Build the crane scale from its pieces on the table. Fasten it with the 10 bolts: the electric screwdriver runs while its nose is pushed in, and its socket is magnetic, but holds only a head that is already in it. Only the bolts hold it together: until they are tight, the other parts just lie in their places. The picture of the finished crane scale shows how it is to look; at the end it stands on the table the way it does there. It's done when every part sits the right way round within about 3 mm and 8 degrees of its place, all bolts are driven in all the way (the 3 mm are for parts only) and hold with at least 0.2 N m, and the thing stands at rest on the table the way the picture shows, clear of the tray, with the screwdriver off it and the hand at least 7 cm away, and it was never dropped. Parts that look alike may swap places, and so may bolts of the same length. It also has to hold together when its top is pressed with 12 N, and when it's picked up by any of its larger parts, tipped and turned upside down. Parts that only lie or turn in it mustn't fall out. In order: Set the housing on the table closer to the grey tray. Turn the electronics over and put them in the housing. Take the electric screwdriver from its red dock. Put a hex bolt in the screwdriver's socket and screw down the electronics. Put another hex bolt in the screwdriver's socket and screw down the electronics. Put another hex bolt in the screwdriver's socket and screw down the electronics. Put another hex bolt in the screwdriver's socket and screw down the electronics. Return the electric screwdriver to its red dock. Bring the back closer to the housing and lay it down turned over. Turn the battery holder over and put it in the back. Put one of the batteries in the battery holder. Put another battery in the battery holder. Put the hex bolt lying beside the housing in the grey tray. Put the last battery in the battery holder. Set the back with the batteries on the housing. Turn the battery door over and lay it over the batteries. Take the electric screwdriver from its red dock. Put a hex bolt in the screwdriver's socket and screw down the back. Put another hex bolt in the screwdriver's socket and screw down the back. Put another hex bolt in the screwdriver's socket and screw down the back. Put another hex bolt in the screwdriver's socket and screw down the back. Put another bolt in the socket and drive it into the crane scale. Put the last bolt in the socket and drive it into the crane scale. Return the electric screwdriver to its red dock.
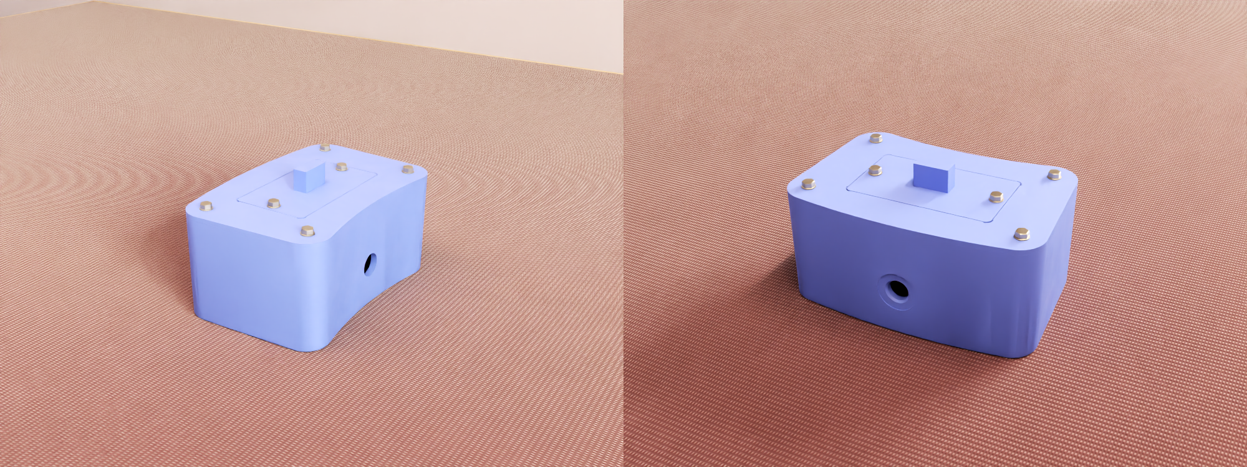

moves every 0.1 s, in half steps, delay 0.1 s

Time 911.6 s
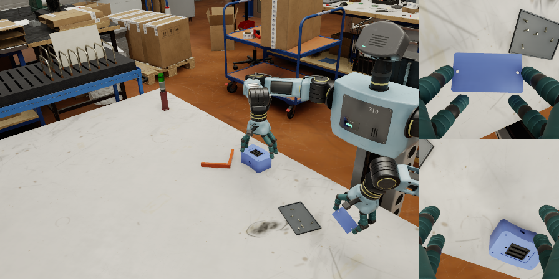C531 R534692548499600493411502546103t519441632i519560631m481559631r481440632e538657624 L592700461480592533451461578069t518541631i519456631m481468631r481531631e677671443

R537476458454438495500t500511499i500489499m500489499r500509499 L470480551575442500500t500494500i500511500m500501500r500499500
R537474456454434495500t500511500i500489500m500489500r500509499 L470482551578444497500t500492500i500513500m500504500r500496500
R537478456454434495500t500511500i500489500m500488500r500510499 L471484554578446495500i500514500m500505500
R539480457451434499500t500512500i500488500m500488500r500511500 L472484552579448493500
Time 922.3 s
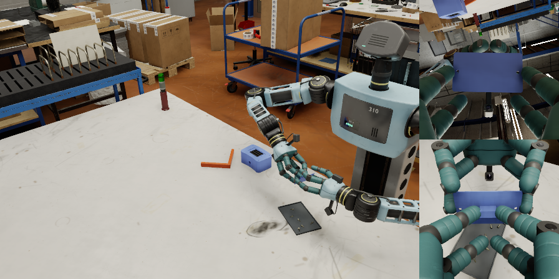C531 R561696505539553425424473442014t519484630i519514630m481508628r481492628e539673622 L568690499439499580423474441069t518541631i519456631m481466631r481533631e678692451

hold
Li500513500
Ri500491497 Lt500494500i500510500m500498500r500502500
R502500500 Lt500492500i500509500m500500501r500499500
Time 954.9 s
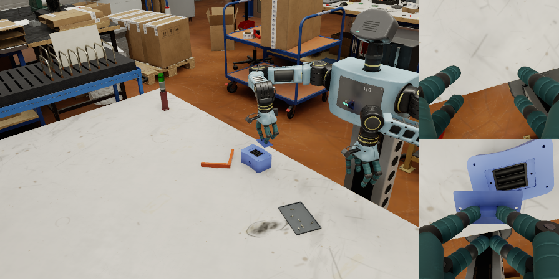C531 R545699582507600501457501590014t519484631i519514631m481507628r481493628e545659656 L614693500502600501468500595060t518538631i519462631m481462631r481538631e686660486

R452550536506470503500
R476560518
R493556507502494502500
R500540502
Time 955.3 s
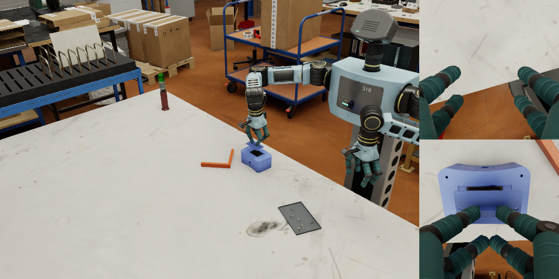C531 R537707588505600505442499582014t519485631i519514631m481507628r481493628e546661659 L613693500502600501468500595060t518538631i519462631m481462631r481538631e686660486

hold
hold
hold
hold
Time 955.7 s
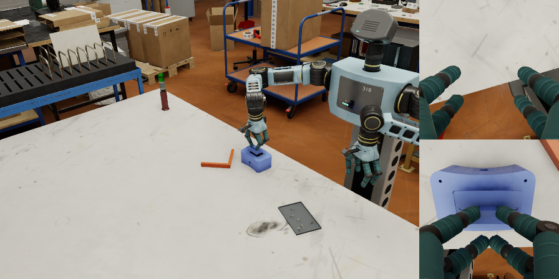C531 R537711588504600506441498581014t519485631i519514630m481507628r481493628e546663659 L614693500502600501468500595060t518538631i519462631m481462631r481538631e686660486

hold
hold
hold
hold
hold
hold
hold
hold
hold
hold
hold
hold
hold
hold
hold
hold
hold
hold
hold
hold
hold
hold
hold
hold
Ri500492497
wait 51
Rt500507497
hold
Rt500506498
hold
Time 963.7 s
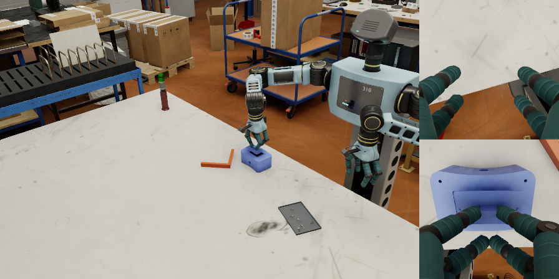C531 R537711588504600506441498581013t519485630i519515631m481507628r481493628e546663659 L614693500502600501468500595060t518538631i519462631m481462631r481538631e686660486

hold
hold
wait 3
R508506502496500501500
R516512501494500501500
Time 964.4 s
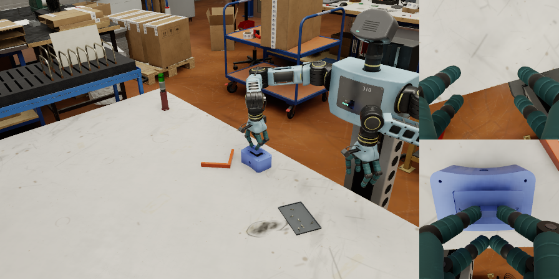C531 R537711588504600505441498581014t519485630i519515631m481507628r481493628e546663659 L614693500502600501468500595060t518538631i519462631m481462631r481538631e686660486

R516518501
R512518500496500501500
hold
hold
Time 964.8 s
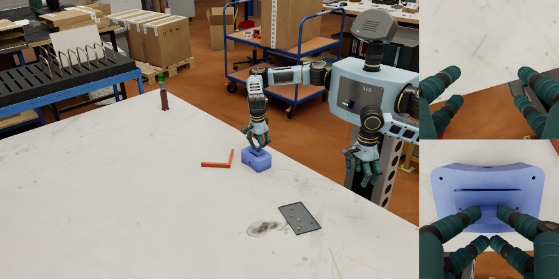C531 R539713588504600503442500581014t519485630i519515631m481507628r481493628e546663661 L614693500502600501468500595060t518538631i519462631m481462631r481538631e686660486

R504502503
hold
hold
hold
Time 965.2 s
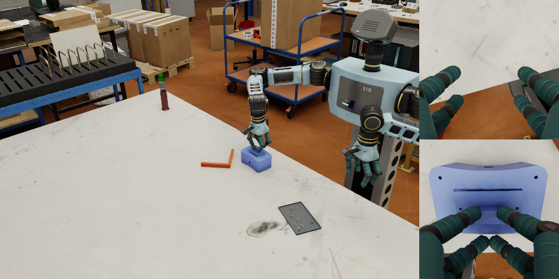C531 R539714588504600502442500581014t519485630i519515631m481507628r481493628e546664662 L614693500502600501468500595060t518538631i519462631m481462631r481538631e686660486

hold
hold
hold
Ri500491497
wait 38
Ri500490497
hold
hold
R500500500
R500502498
hold
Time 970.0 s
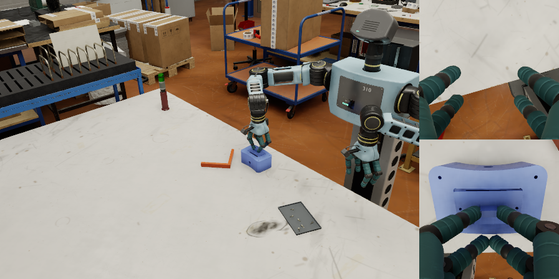C531 R539714588504600502442500581014t519485630i519515631m481507628r481493628e546664662 L614693500502600501468500595060t518538631i519462631m481462631r481538631e686660486

hold
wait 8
Ri500490496
hold
hold
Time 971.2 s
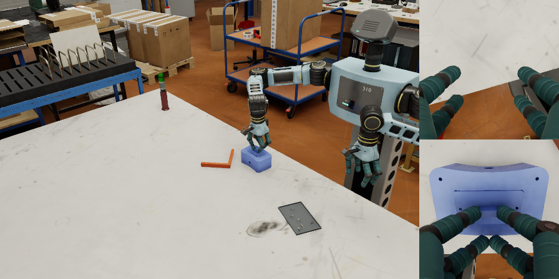C531 R539715588504600502442500581014t519485630i519514631m481507628r481493628e546664661 L614693500502600501468500595060t518538631i519462631m481462631r481538631e686660486

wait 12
R502500500
R502502500
R502504500
hold
R502504502
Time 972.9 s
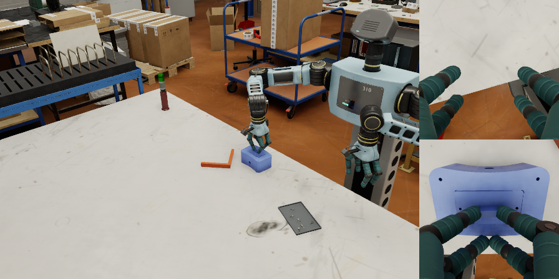C531 R539715588504600502442500581013t519485630i519514631m481507628r481493628e546664661 L614693500502600501468500595060t518538631i519462631m481462631r481538631e686660486

Rm500498499r500502499
Rt500505498
Rt500505499
hold
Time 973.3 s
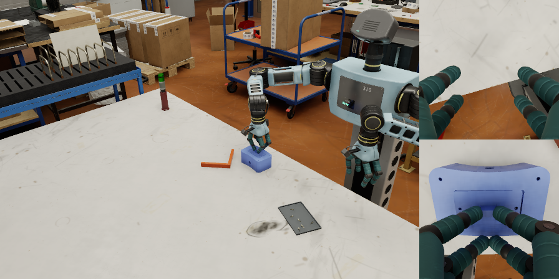C531 R539715588503600502442500581009t519487630i519511629m481507628r481493628e546664661 L614693500502600501468500595060t518538631i519462631m481462631r481538631e686660486

hold
hold
R500506502t500502499i500498500m500502501r500498501
Rt500498501i500505502m500504502r500496502
